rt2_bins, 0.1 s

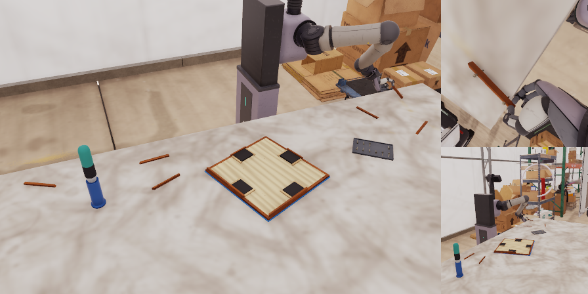R 501 -249 9, 91 -41 -4, -5 0 -100, 1, tips 15 30 90, 16 48 91, 5 38 53, -8 36 47. Base. Camera -863 -1484 914, 28 74 -61, 93 -36 0

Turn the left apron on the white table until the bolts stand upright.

0 128 128 128 128 128 128 255 127 129 128 128 128 128 128 128 128 128 128 128 128 128 128
